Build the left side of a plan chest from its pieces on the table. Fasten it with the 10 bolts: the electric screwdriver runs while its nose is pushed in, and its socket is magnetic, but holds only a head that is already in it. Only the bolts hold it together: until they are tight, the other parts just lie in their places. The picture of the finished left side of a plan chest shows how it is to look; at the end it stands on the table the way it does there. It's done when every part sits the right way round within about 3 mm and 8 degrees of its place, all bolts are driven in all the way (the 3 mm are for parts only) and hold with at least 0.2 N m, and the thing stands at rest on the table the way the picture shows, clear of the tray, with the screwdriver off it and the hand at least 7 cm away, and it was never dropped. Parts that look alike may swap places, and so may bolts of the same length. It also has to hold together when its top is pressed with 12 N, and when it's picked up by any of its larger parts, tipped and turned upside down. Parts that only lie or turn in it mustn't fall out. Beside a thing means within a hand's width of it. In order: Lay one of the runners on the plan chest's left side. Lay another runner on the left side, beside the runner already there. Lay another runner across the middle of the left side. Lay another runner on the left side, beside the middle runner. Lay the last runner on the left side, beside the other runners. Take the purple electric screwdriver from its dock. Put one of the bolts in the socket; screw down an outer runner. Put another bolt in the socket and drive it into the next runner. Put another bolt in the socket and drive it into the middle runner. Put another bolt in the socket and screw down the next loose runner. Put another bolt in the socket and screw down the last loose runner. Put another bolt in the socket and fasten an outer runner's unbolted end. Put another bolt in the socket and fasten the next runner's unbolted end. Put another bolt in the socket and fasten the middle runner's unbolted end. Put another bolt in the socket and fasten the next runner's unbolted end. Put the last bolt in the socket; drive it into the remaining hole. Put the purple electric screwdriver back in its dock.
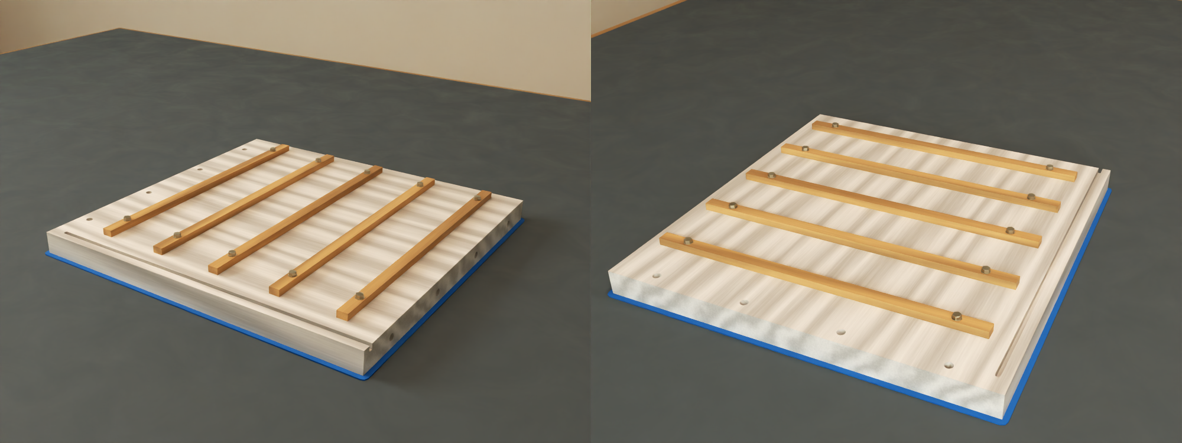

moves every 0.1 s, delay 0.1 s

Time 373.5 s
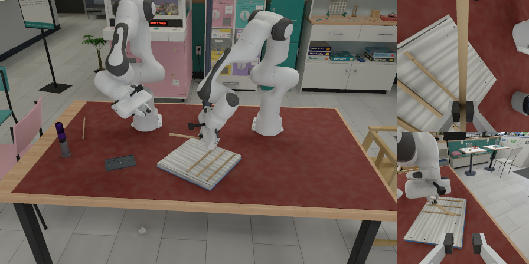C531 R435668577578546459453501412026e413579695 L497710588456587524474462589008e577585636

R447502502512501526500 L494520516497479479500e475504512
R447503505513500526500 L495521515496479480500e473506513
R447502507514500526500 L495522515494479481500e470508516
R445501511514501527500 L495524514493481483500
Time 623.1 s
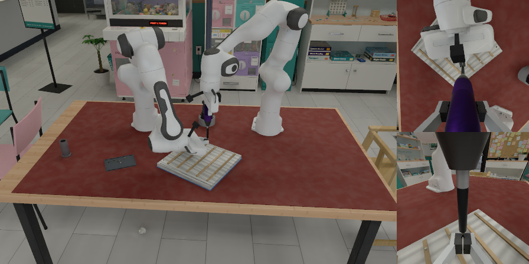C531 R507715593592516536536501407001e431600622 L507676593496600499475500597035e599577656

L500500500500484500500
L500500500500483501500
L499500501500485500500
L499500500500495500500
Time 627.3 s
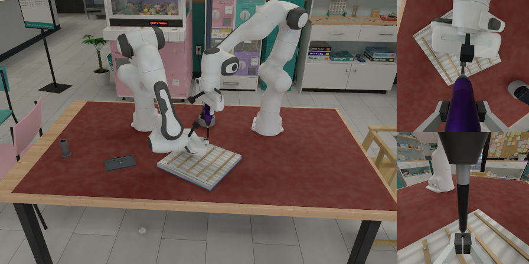C531 R507715593592516536536501407001e431600622 L508675594496600498453500588035e600577657

L499501500
hold
hold
R500499500 L500500500
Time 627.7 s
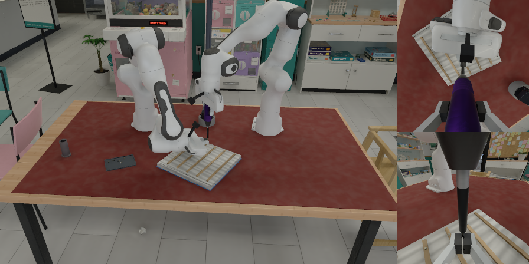C531 R507715594592516536536501407001e431600622 L507676594497600498453500588035e599577657

hold
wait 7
L500500500500502500500
L500499501500509500500
L499499501500515500500
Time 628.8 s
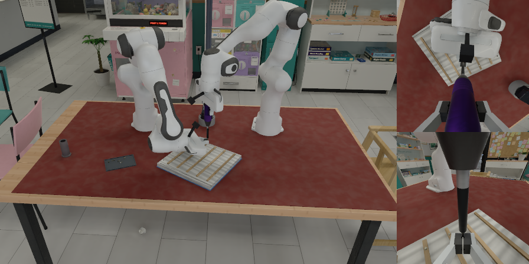C531 R507715594592516536536501407001e431600622 L507676594496600498456500590035e599577657

L499499500501517500500
L499499499501517501500
L500500498501517501500
L501500499500517501500
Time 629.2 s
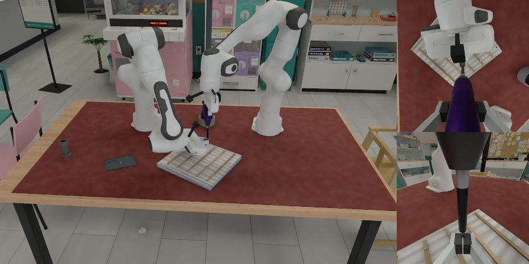C531 R507715594592516536536500407001e431600622 L507676593496600500480500598035e599577656

L501500500500517500500e504501496
L501499500500517500500
L500499500500517500500
L499498500500517500500
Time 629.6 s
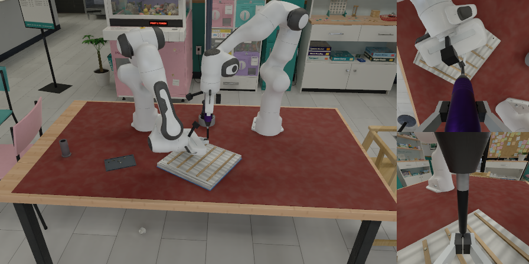C531 R507715594592516535536500407001e431600622 L508676593496600501507500600035e600578655

L499498500500517500500
L499498499501517500500
L500499499501517500500
L499499500500517500500
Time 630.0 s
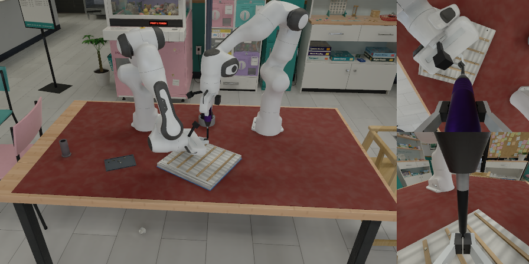C531 R507715594592516535536500407001e431600622 L507676593496600502532499595035e599578655

L500499500500517500500
L500499499500517500500
L500499499501517501500
L500499500500513500500
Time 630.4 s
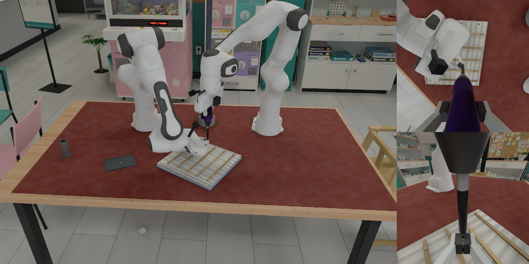C531 R507715593592516535536500407001e431600622 L507676593497600503556499583035e599578654

L499500500499502500500
L500500500500495500500
hold
hold
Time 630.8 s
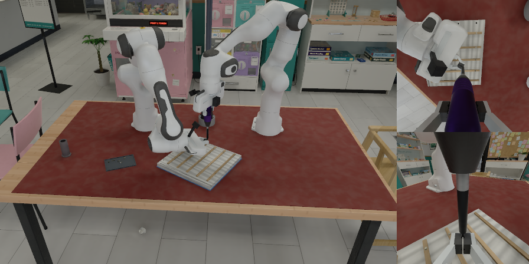C531 R507715593592516536536501407001e431600622 L507676593497600503559499581035e599578654

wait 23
R500500500500500500514
R500500500500500500508
hold
hold
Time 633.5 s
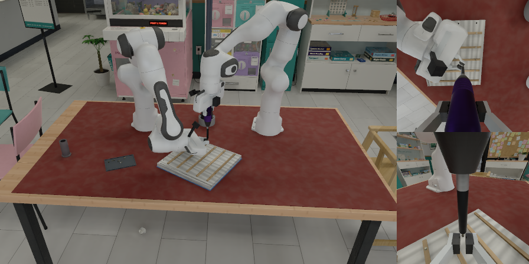C531 R507715594592516536536500407014e431600622 L507677593497600503559499581035e599578654

hold
hold
R499500499
R496499498
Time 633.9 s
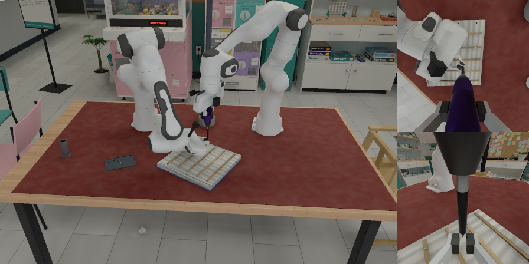C531 R507715593592516536536500407009e431600622 L507677593497600503559499581035e599578654

R491499496 L501499500
R482499493499500501500 L505502499
R473500491499500503500 L512505498500501500500
R464500488497500507500 L522508498
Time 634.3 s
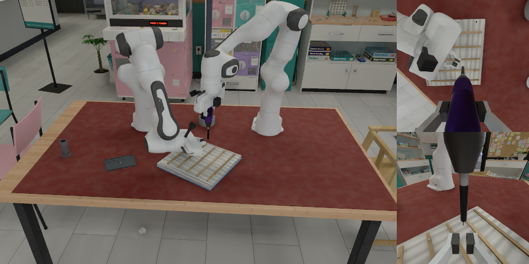C531 R501715591592518535536500407009e429600622 L508678593497600503559499581035e599578654

R456502486496500511500 L531512497500502500500
R450504486494500515500 L540515496500502501500e527503500
R447507487493500517500 L544517495500502500500
R447507488493499518500 L543518496500502500500
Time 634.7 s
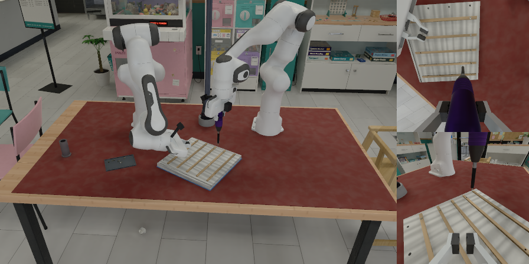C531 R482716586587536533535500406009e425595627 L523683591496600503561500579035e607578655

R446508489493499519500 L537519497501503499500
R445508491492499519500 L529518498
R444509493492500519500 L519516498500501500500
R443509494493500519500 L510513499
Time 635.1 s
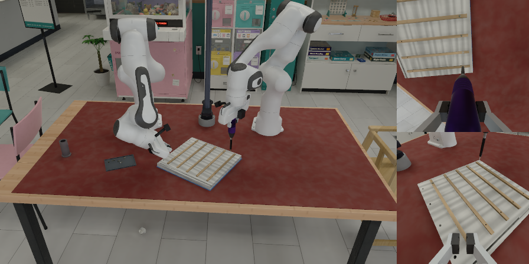C531 R458719582574560528536500407009e421590633 L537691590496600504564500577035e615579656

R443509496493500519500 L504509500
R444509498492499520500 L501505500500500499500
R445509499492499520500 L500502499
R444508501492500520500
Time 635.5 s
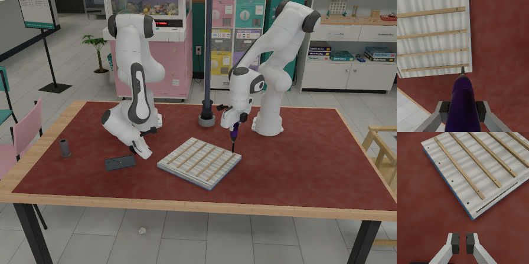C531 R434723580555581521536499407009e418587639 L539695590497600503564500577035e613579655

R443508504493500520500
R444507506492500521500
R444507508492500521500
R445507509492499520500
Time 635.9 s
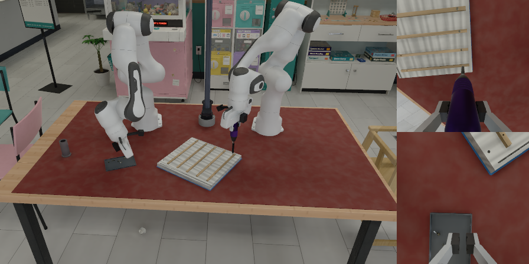C531 R410726582530595511536499407009e416585643 L539695589497600503564500577035e613579655

R448509509493499519500
R457512509494500516500
R468515507495500513500
R481518505497500508500
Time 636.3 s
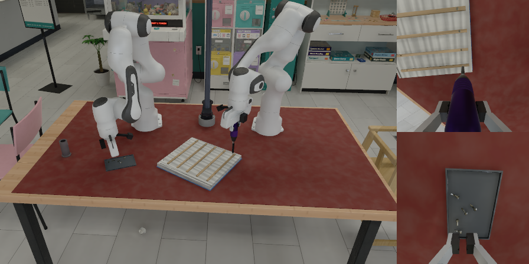C531 R390730586506600501536499407009e414585642 L539695589497600503564500577035e613579655

R492519502499500505500
R497517500
R499512500e501509486
R500506500
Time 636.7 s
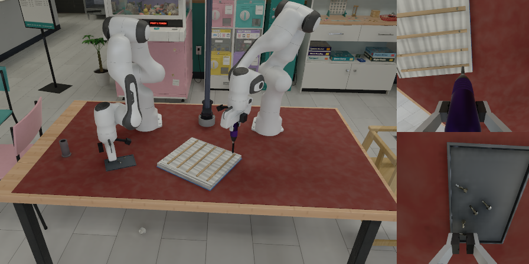C531 R386737587500600500537500407009e413590634 L539695589497600503564500577035e613579655

hold
R500500500
hold
hold
hold
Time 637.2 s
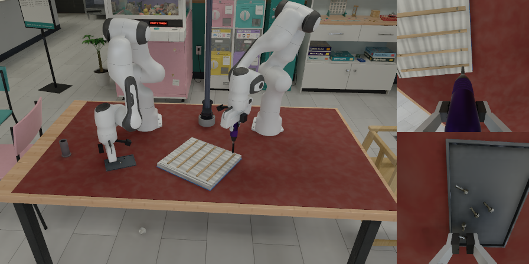C531 R386738587500600500537500407009e413591632 L539695589497600503564500577035e613579655

hold
hold
hold
hold
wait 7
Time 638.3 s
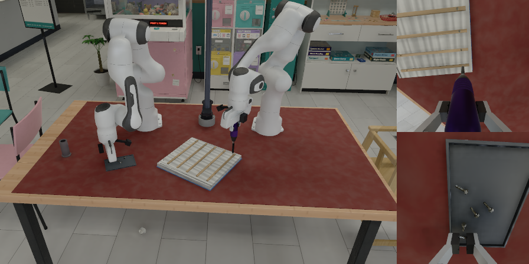C531 R386738587500600500537500407009e413591632 L539695589497600503564500577035e613579655

hold
hold
hold
hold
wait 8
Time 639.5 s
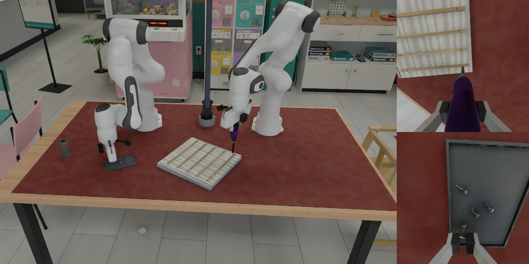C531 R386738587500600500537500407009e413591632 L539695589497600503564500577035e613579655

hold
hold
hold
hold
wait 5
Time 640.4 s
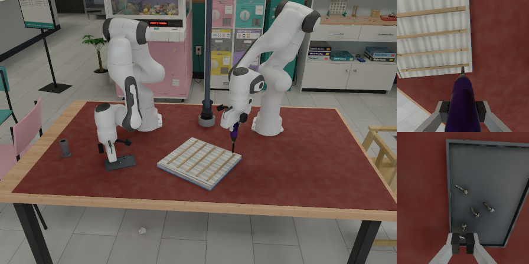C531 R386738587500600500537500407009e413591632 L539695589497600503564500577035e613579655

R500499500500499500500
R500497500500497500500 L499500500
R500495499500492500500 L499501500
R501494499500486500500 L500502500
R502494500500479500500 L500502500
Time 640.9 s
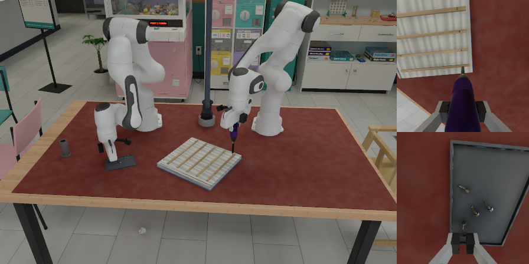C531 R386737586500600500542500409009e413590633 L539696589497600503564500577035e612579655

R502495501500472500500 L500503501
R503497501500468500500 L501503501
R503497500500467500500
R503497500500467500500
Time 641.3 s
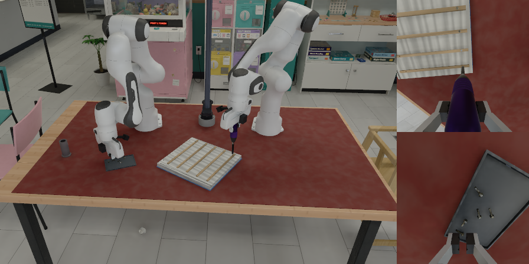C531 R387735587500600500574500432009e412588636 L539697590497600503564500577035e611579655

R503498501500467499500 L500501500
R504498501500467499500
R503498500500467500500
R503497500500467500500
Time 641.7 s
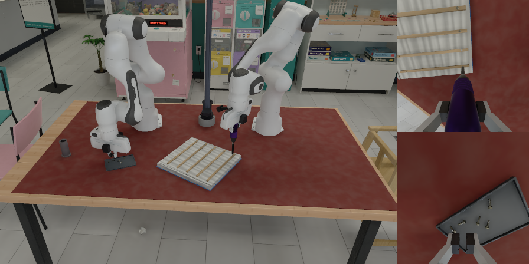C531 R389734587500600500597500477009e409587638 L539697590497600503564500577035e611579655

R503497501500468500500
R503497500500467500500
R503498500500467500500
R503498500500467499500
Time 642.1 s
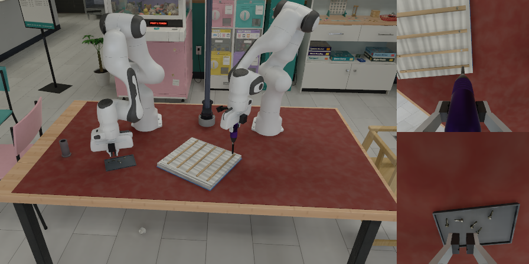C531 R390733587500600500596500527009e408586640 L539697590497600503564500577035e611579655

R504498501500467499500
R504498501500467500500
R504498501500467500500
R503498501500467500500
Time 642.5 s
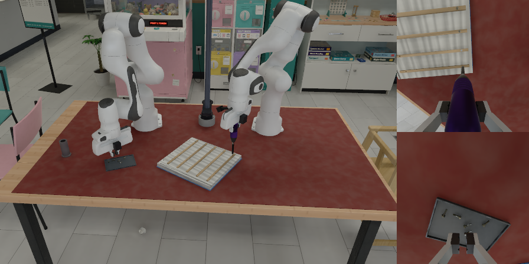C531 R391732587500600500571500571009e406586642 L539697590497600503564500577035e611579655

R503497501500468499500
R503497501500468499500
R503498500500467500500
R503499500500467500500
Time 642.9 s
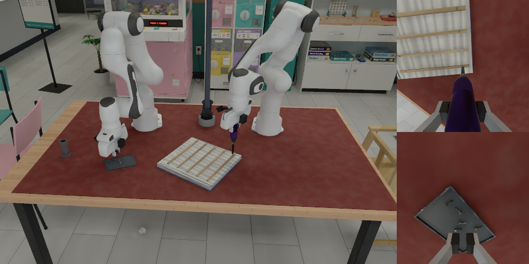C531 R393731587500600500528499596009e405585644 L539697590497600503564500577035e611579655

R503498501500467500500
R503498501500467500500
R503498501500467500500
R503498501500467499500
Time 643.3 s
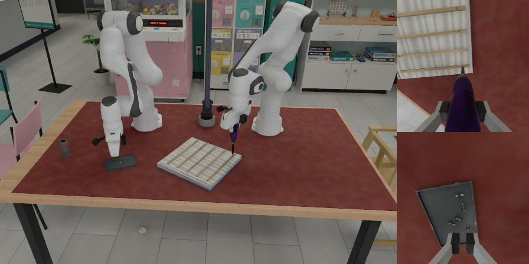C531 R394730587500600500477499597009e404585646 L539697590497600503564500577035e611579655

R503497500500467499500
R503498500500468500500
R502501501500470500500
R502505501500475500500
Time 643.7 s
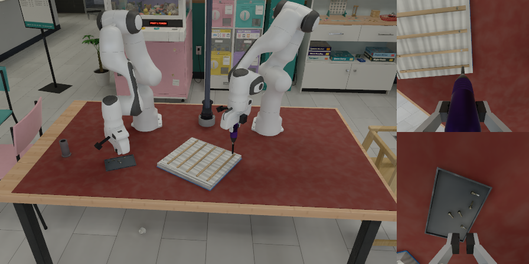C531 R395729587500600500433500574009e403584647 L539697590497600503564500577035e611579655

R503510500500481500500
R501514500500488500500
R500517500
R500516500500499500500
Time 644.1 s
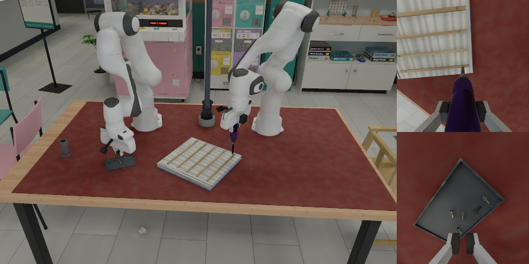C531 R396733588500600500414499551009e400586644 L539697590497600503564500577035e611579655

R501512501
R500506500
hold
hold
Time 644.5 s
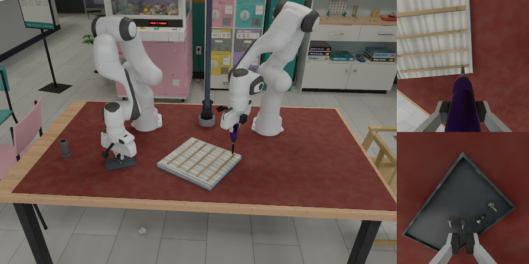C531 R396738588500600501413499550009e398590638 L539697590497600503564500577035e611579655

R500500500
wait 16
R500501500
R500503500 L501500500
R500504500
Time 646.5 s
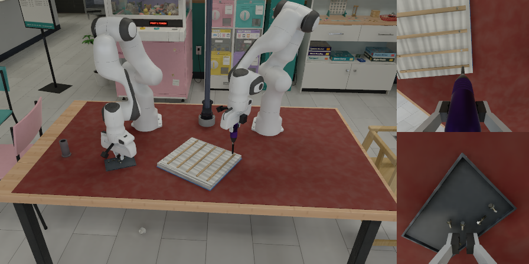C531 R396738588500600500413499550009e398590638 L539697590497600503564500577035e611579655

R501505500 L501500500
R501505500 L501499500
R500504500 L502499499
R500502499
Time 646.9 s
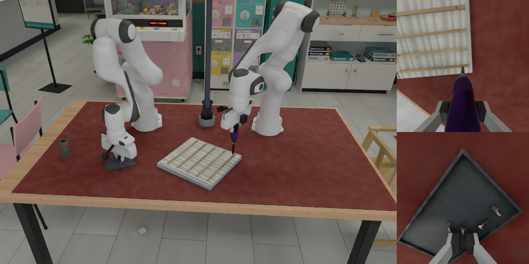C531 R396740588500600500413499550009e397591636 L539697590497600503564500577035e611579655

L499499500
hold
L498500500
hold
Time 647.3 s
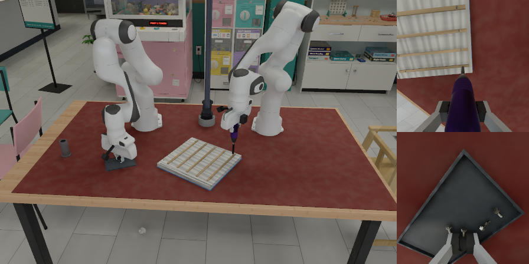C531 R396741588500600500413499550009e397592635 L539697589497600503564500577035e611579655

L500500500
hold
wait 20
R499501500
hold
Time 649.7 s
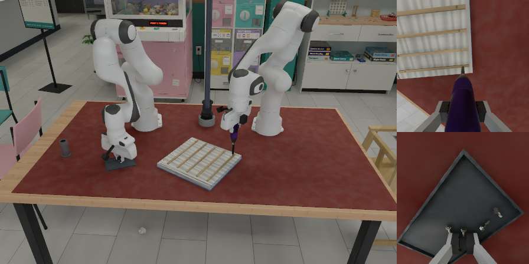C531 R396741588500600500413499550009e397592635 L539697589497600503564500577035e611579654

L499500500
L499501500
L500502499
hold
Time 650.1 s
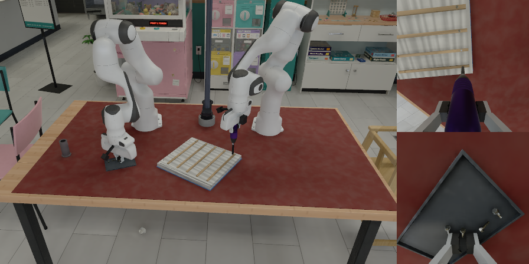C531 R396741588500600500413499550009e397592635 L539698589497600503564500577035e610579654

L500500500
hold
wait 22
R500500500500500500497
hold
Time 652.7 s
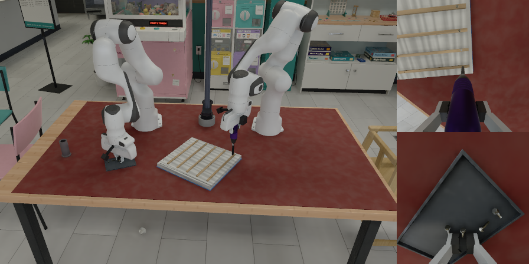C531 R396741588500600500413499550009e397592635 L539698589497600503564500577035e610579654

hold
R500500500500500500497
hold
hold
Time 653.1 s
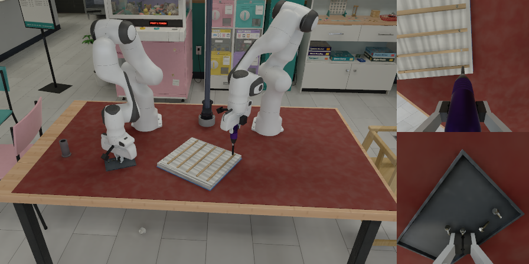C531 R396741588500600500413499550002e397592635 L539698589497600503564500577035e610579654

R500500500500500500509
hold
hold
hold
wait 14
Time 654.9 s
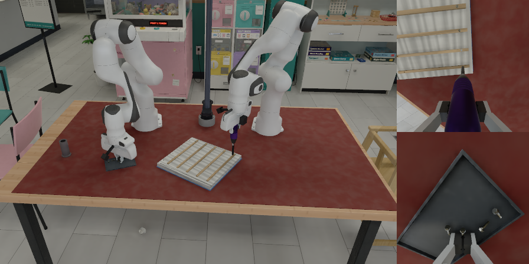C531 R396741588500600500413499550002e397592635 L539698589497600503564500577035e610579654

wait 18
R500498500500500500490 L500500500
R500494500 L500502500
R500488499 L501503500
R501482499500502499500 L501504500
R504479499501506497500 L500505500
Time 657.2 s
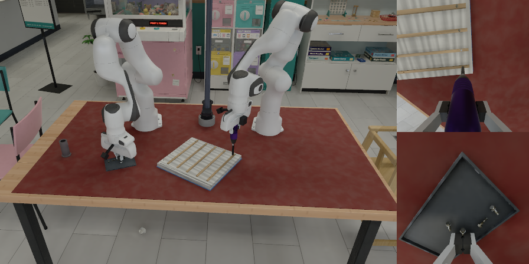C531 R396738587499600500413499550001e397590638 L539699589497600503564499577035e609579654

R508480499502512495500 L500505501
R512483498504518494500 L501505501
R516488498506525492500 L501505501
R519493497507529491500
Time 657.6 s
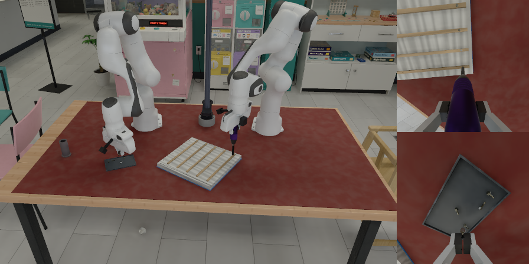C531 R399730587506600502423503564001e400585647 L539700589497600503564499577035e608578653

R521496497509531491500 L501504500
R522496498510531491500
R522495498512531491500 L501504500
R521496499513531492500
